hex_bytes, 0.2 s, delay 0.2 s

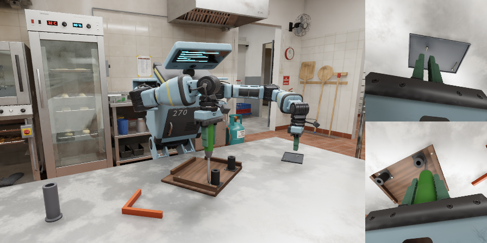R 94 234 815, 1 100 0, -69 0 -73, 33. L 594 371 1164, 0 100 0, -56 0 -83, 10. Base. Camera 421, 0 19 98, 100 1 0

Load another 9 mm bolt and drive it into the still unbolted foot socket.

8058017FD800800800C90800800800800800800E82800800800
